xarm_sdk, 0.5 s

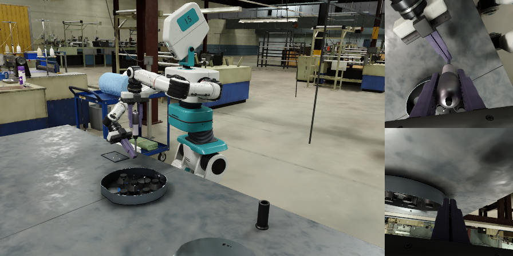R 416 85 836, -24 80 -55, -96 -29 0, 2. L 410 98 1002, 1 0 -100, -100 7 -1, 36. Base. Camera 932 1530 1409, -49 -83 -27, -86 50 3
right.set_servo_cartesian([416.2, 84.5, 835.6, 179.9, 56.4, -73.2])
right.set_gripper_position(10)
left.set_servo_cartesian([410.4, 97.9, 1002.0, -179.4, 0.0, -94.0])
left.set_gripper_position(237)
base.move(0.0, 0.0, 0.0)

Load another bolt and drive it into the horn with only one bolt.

right.set_servo_cartesian([416.3, 84.4, 836.5, 179.9, 56.6, -73.3])
right.set_gripper_position(0)
left.set_servo_cartesian([410.7, 98.1, 1002.1, -179.2, -0.1, -85.8])
left.set_gripper_position(3)
base.move(-0.1, 0.1, 0.0)
